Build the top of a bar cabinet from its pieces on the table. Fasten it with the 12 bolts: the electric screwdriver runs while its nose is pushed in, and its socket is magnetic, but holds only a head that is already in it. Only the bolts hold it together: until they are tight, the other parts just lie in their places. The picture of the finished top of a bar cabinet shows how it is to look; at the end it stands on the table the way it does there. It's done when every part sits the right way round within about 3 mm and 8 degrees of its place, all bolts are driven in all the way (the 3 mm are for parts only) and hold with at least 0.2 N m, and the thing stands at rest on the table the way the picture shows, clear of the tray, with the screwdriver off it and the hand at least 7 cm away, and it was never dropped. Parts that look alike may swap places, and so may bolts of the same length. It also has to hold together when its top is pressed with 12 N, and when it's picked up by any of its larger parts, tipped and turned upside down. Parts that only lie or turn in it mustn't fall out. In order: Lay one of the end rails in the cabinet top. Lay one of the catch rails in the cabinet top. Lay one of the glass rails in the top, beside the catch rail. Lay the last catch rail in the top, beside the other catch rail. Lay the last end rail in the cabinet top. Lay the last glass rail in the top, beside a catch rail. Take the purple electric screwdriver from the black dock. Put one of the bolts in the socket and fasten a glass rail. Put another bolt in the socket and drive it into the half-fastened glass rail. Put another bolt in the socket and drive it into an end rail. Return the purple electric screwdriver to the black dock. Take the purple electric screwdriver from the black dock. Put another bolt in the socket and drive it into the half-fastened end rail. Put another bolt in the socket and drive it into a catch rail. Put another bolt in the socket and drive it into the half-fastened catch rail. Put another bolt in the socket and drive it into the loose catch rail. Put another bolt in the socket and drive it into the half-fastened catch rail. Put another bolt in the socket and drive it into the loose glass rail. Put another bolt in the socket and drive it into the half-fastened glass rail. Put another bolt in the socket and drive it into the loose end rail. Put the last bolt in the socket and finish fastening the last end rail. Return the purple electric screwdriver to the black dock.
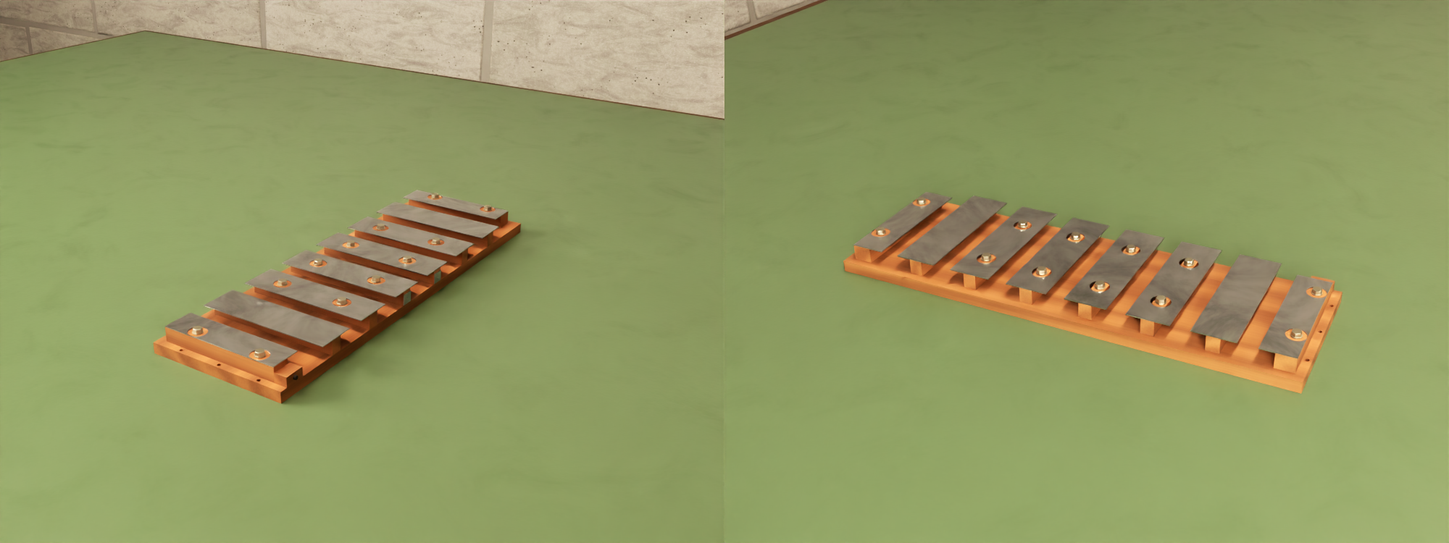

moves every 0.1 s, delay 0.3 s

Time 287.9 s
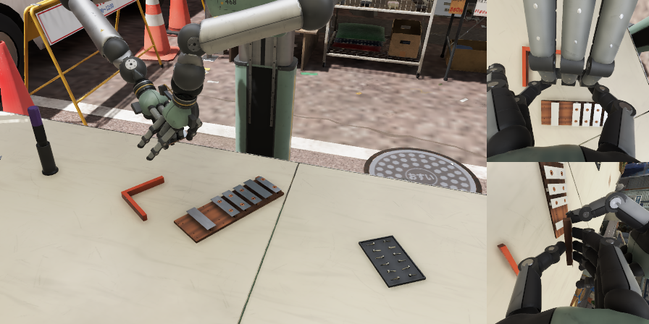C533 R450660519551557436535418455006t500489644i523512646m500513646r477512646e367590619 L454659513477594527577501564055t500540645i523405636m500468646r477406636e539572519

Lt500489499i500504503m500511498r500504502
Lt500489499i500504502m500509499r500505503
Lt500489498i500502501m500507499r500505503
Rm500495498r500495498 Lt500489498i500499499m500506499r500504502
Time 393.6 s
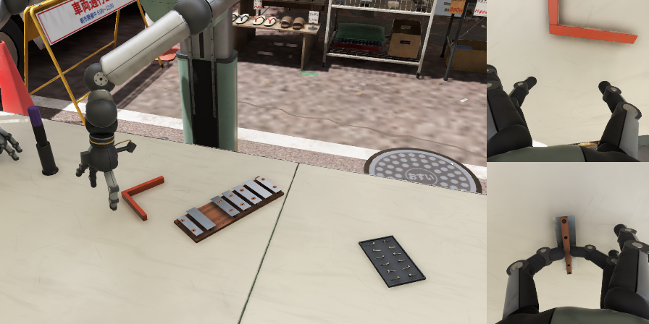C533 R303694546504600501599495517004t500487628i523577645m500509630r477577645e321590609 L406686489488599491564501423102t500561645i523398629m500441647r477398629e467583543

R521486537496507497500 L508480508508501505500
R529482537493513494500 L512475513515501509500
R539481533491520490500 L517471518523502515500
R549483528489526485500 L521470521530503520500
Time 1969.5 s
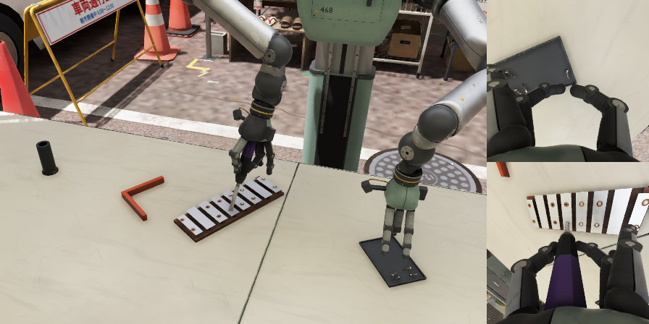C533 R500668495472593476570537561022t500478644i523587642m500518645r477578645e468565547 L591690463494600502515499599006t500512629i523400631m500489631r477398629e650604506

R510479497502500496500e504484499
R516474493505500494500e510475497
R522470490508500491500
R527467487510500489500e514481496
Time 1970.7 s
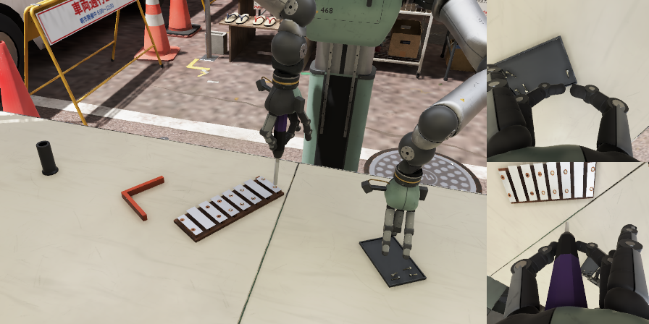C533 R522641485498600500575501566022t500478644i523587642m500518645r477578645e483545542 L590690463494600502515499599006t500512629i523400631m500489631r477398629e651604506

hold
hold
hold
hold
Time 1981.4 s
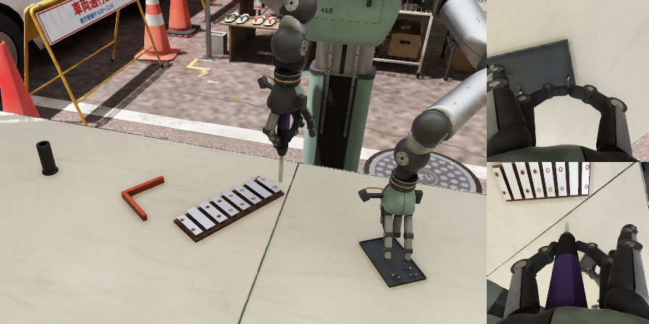C533 R523640485500600501575499566022t500478644i523587642m500518645r477578645e483545543 L589696462494600499496501600000t500510628i523405635m500494629r477402633e649604505

L500502502i500497497
L500500502
hold
Li500497497
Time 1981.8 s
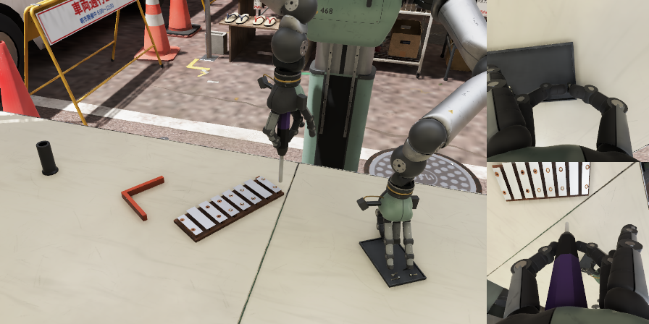C533 R523640485500600501575499566022t500478644i523587642m500518645r477578645e483545543 L588699462494600498491501600003t500511628i523400631m500491630r477397629e648606506

hold
hold
hold
L500499501
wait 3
L501500501
L500501501
L500501502
L499501502
L500501502
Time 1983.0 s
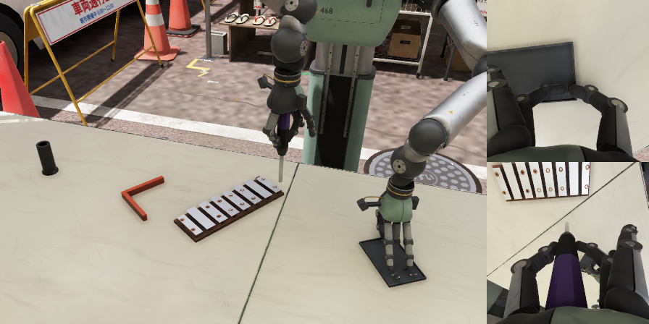C533 R523640485500600501575499566022t500478644i523587642m500518645r477578645e483545543 L588700462494600498491501600003t500511629i523400631m500491630r477397629e648606506

L500501502
L500501501
L499502501
L500499501t500500501
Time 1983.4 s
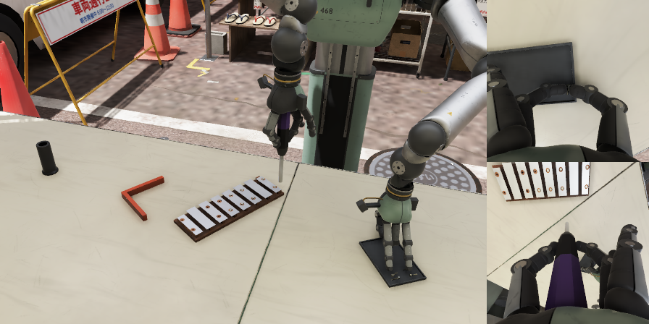C533 R523640485500600501575499566022t500478644i523587642m500518645r477578645e483545543 L588701462494600498491501600003t500511628i523400631m500491630r477397629e648607506

hold
hold
hold
hold
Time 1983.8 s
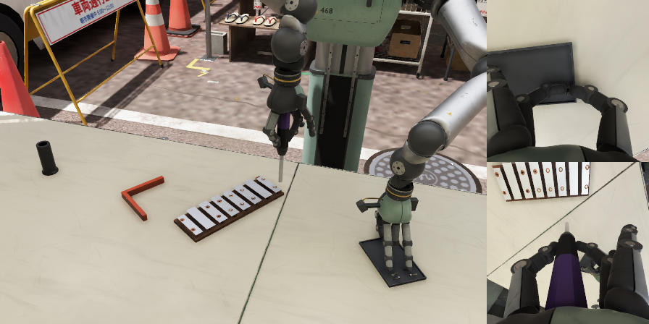C533 R523640485500600501575499566022t500478644i523587642m500518645r477578645e483545543 L588701462494600498491501600003t500511628i523400631m500491630r477397629e648607506

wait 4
Lt500501501
hold
L499500500
L499500499
L498500498
L498500496
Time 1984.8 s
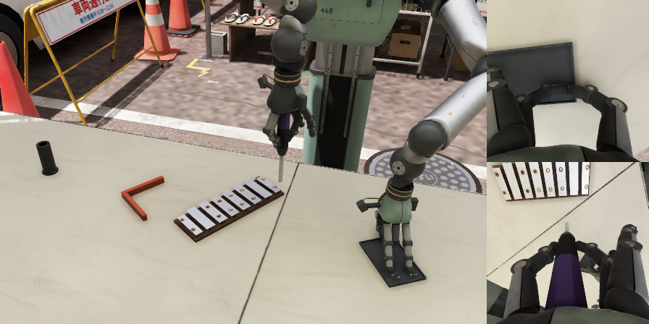C533 R523640485500600501575499566022t500478644i523587642m500518645r477578645e483545543 L588701462494600498491501600003t500511629i523400631m500491630r477397629e648606506

L498500493
L498499491
L497498491
L497497492
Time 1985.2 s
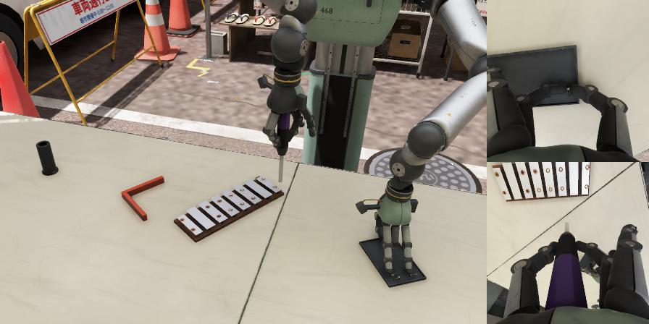C533 R523640485500600501575499566022t500478644i523587642m500518645r477578645e483545543 L587701460494600498491501600003t500511629i523400631m500491630r477397629e646606505

L498496494
L500494497t500501499m500498500
L504488499
L507483500
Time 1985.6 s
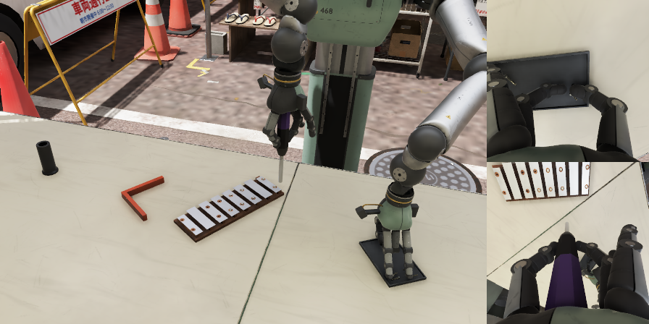C533 R523640485500600501575499566022t500478644i523587642m500518645r477578645e483545543 L587701456494600498491501600003t500512629i523400631m500491630r477397629e642605505

L508481502
L508482503
L506486502e505491498
L505490502
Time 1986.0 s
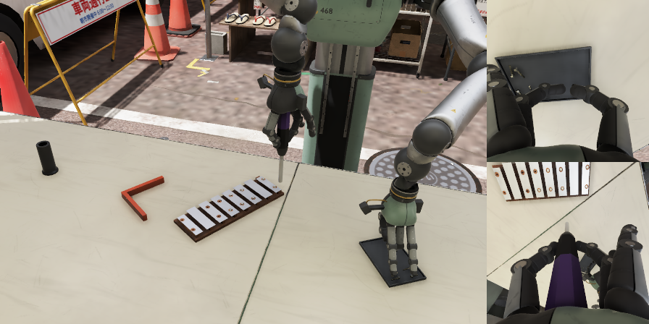C533 R523640485500600501575499566022t500478644i523587642m500518645r477578645e483545543 L589694455494600498491502600006t500512629i523400631m500489630r477397629e646603504

hold
hold
L500499501
hold
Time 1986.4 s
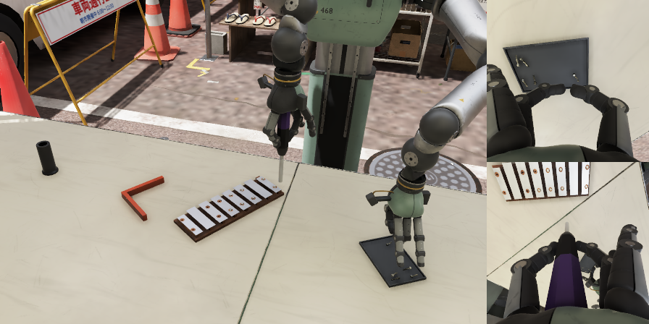C533 R523640485500600501575499566022t500478644i523587642m500518645r477578645e483545543 L591690456494600498491502600006t500513629i523400631m500489630r477397629e648600504

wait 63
L500501503500496500500
L500504505500491500500
L501509506500485500500
L501513507500479500500
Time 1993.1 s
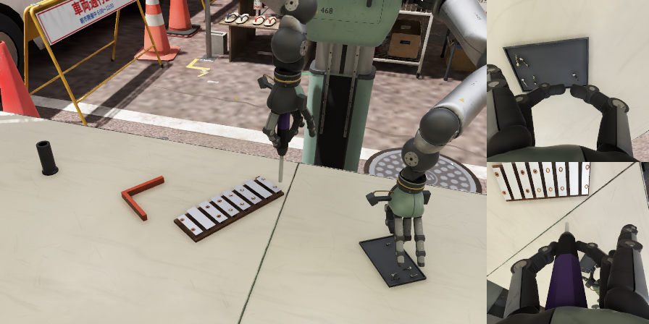C533 R523640485500600501575499566022t500478644i523587642m500518645r477578645e483545543 L591691456494600498489501599006t500513629i523400631m500489630r477397629e648600504

L501515508501478500500
L500514507501482501500
L500511505500488500500
L500506502500494500500
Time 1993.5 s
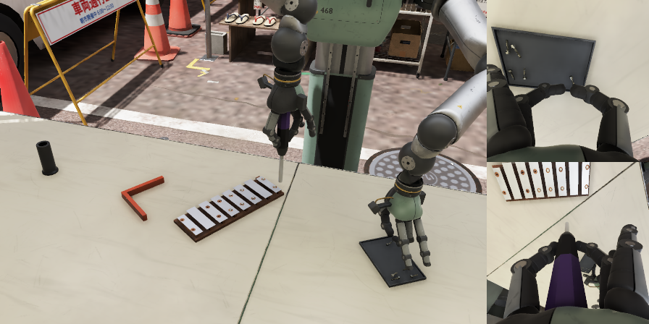C533 R523640485500600501575499566022t500478644i523587642m500518645r477578645e483545543 L591696458495600497462500592006t500513629i523400631m500489630r477397629e649605505

L500504501
L500504502
L500503502
L499502502t500499500i500498498
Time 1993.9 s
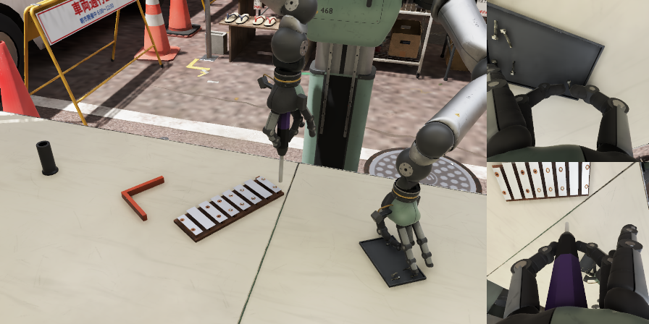C533 R523640485500600501575499566022t500478644i523587642m500518645r477578645e483545543 L591700459495600497451500587006t500513629i523400631m500489630r477397629e649607506

L500501501m500502499
L502500500t500497499i500500499m500505498r500503503
L504500499t500496498i500503503m500507496r500506505
L504500498t500496498i500506505m500506497r500506505
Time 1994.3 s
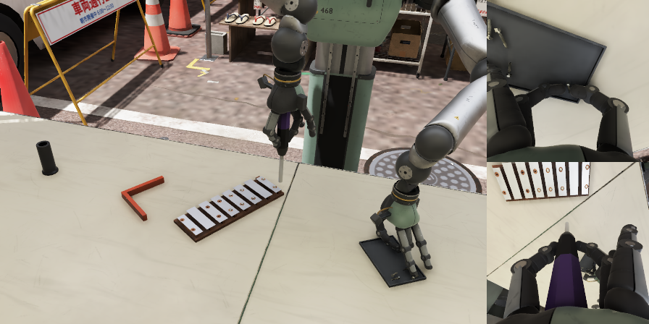C533 R523640485500600501575499566022t500478644i523587642m500518645r477578645e483545543 L591702459494600497451500587005t500512628i523400632m500489630r477397629e648608507

L504500498t500501501i500497497m500497502r500498498
L505501499i500494495m500497503r500495496
L504501500t500500501i500495496m500501501r500497497
Lt500497499i500499499m500505498r500504503
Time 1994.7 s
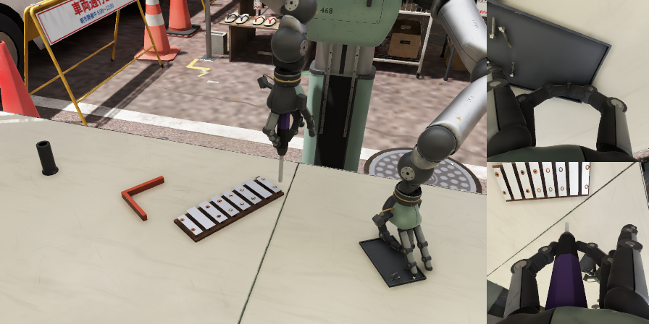C533 R523640485500600501575499566022t500478644i523587642m500518645r477578645e483545543 L592702458495600497451500587000t500510628i523403634m500494628r477402633e649608507

Li500504503m500506497r500506505
Lt500496498i500506505m500506497r500506505
Li500506505r500506505
L500499501i500506505r500506505
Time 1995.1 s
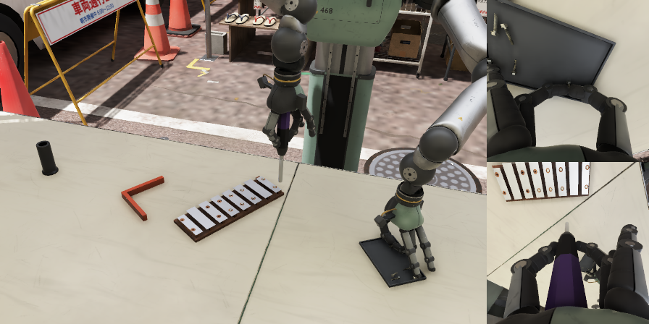C533 R523640485500600501575499566022t500478644i523587642m500518645r477578645e483545543 L593702458495600497451500587000t500509628i523401633m500494629r477401632e649608507

L500498501i500507505m500506497r500506505e496496497
L500497501t500496498i500507505r500506505
L500492502r500507505
L499487502i500505504
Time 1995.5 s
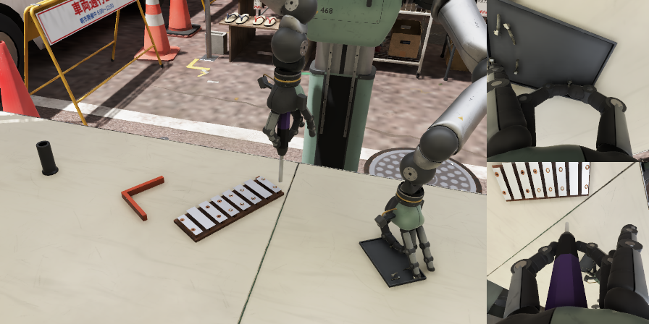C533 R523640485500600501575499566022t500478644i523587642m500518645r477578645e483545543 L594701457495600496451501587000t500509628i523405636m500494630r477404635e649607506

L499485501i500504503
L500485501i500501501r500503502
L500490501m500506496
hold
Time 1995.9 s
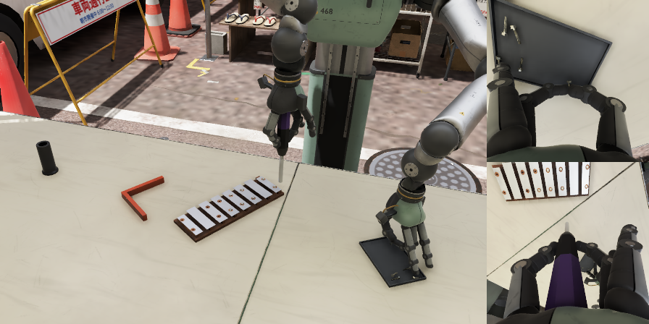C533 R523640484500600501575499566022t500478644i523587642m500518645r477578645e483545543 L593698457495600497451500587000t500509628i523410639m500494630r477410640e650606506

hold
hold
L500498502
hold
hold
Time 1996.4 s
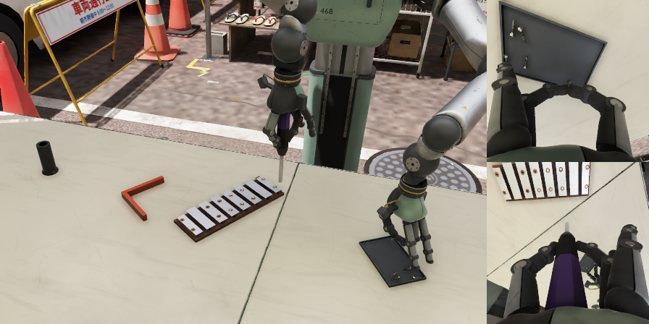C533 R523640484500600501575499566022t500478644i523587642m500518645r477578645e483545543 L593695457495600497451500587000t500508628i523412641m500495630r477413641e651604505

hold
Lt500498500i500498498m500504498r500498499
Li500496497r500496497
Li500495496r500495496
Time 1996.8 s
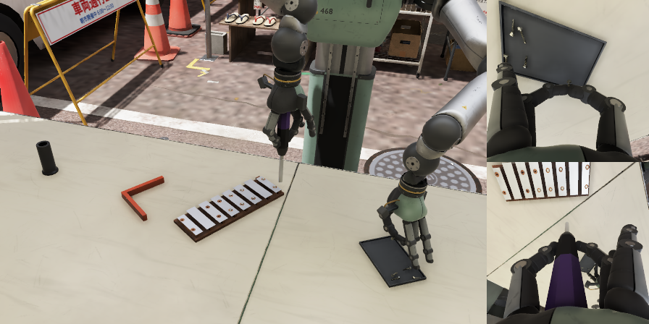C533 R523640485500600501575499566022t500478644i523587642m500518645r477578645e483545543 L593695457495600497451500587000t500508628i523413641m500495630r477411640e651604505

Lt500498499m500505497r500496497
Li500494495r500495496
Lr500494496
hold
Li500494496
hold
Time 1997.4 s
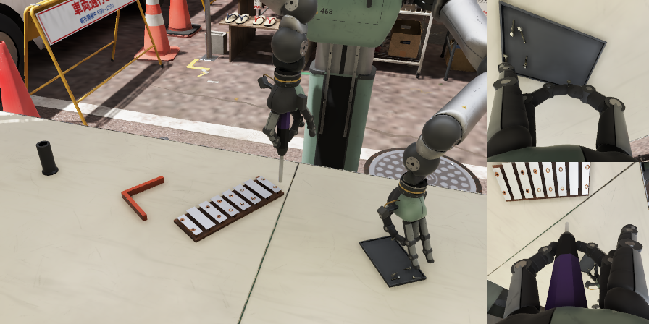C533 R523640485500600501575499566022t500478644i523587642m500518645r477578645e483545543 L593695457495600497451500587000t500508628i523412641m500495630r477411640e651604505

hold
hold
hold
hold
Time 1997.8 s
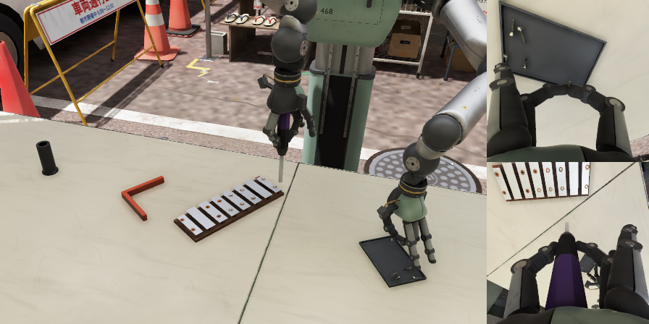C533 R523640485500600501575499566022t500478644i523587642m500518645r477578645e483545543 L593695457495600497451500587000t500508628i523407638m500495630r477406637e651604505

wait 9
Lr500501500
Li500501500
Lr500501500
Li500501500r500505503
Li500505503r500507504
Li500506504
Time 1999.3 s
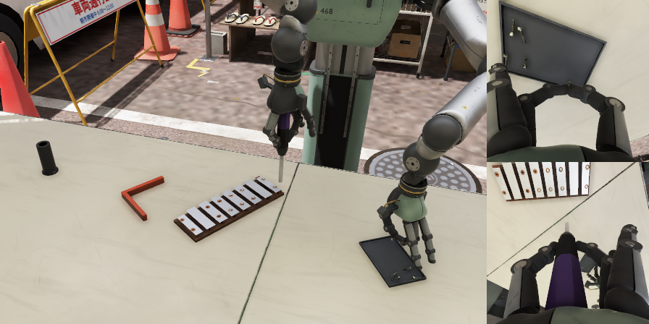C533 R523640485500600501575499566022t500478644i523587642m500518645r477578645e483545543 L593695457495600497451500587000t500508628i523408637m500495630r477408637e651604505

Li500506504m500505496
hold
Lr500501501
hold
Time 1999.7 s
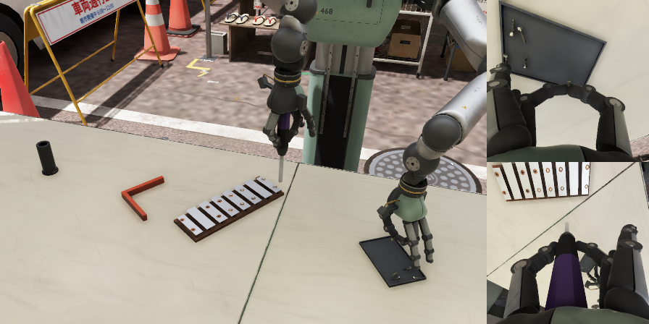C533 R523640485500600501575499566022t500478644i523587642m500518645r477578645e483545543 L593695457495600497451500587000t500508628i523413641m500495630r477414641e651604505

hold
hold
hold
Lt500499500
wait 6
R501498501500501500500 L499497501
R503499500500503500500 L498494502499501502500
R508500498500506500500 L493488504499503508500
R513500496500510500500 L486480507500505516500
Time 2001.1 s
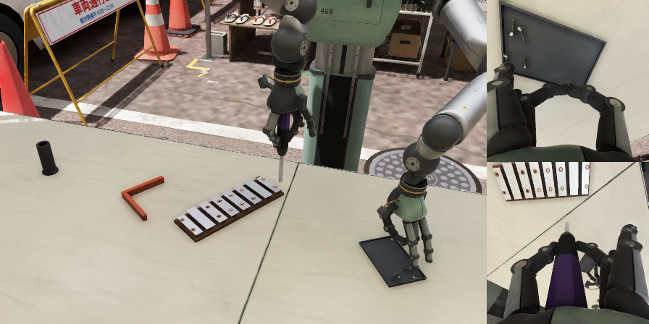C533 R523640484500600501576499565022t500478644i523587642m500518645r477578645e483545543 L593695457495600497451500587000t500508628i523415642m500495630r477415642e651604505

R517500494500513500500 L477478511499508524500
R519501492499515501500e522501490 L467484516497510533500
R521502491499514501500 L460491519495512540500m500506496
R522501490500511500500e526503489 L458493519493512543500
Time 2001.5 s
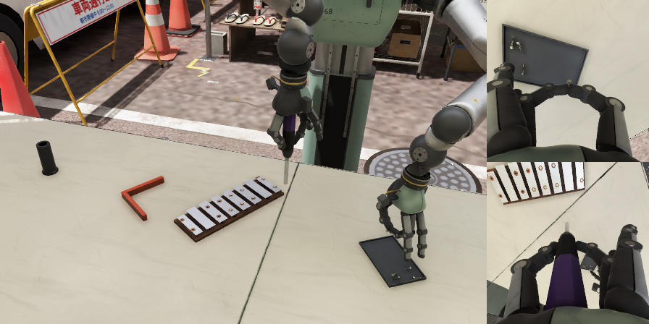C533 R528641482501600502584499554022t500478644i523587642m500518645r477578645e487547540 L586688460472596497459491591000t500508628i523415642m500495630r477415642e661605509

R521503490500508500500 L457494518491511544500
R519503490499505500500 L455496517489508545500
R518503491 L457499516488506543500
R516503493 L462500515488504538500
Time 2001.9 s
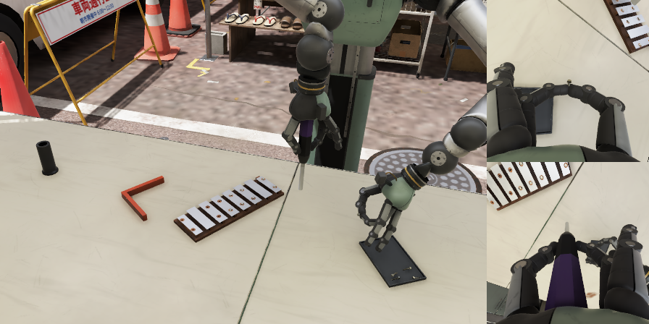C533 R538642477500600501592500538022t500478644i523587642m500518645r477578645e498547536 L567684467422562498485484598000t500508628i523415642m500495630r477415642e673617522

R513505496 L470501512491502531500
R509505498 L478505509494500521500t500498499i500502501m500506495r500502501
R505503500 L485505506496499513500i500503501r500504502
R501502502 Li500504502r500505502
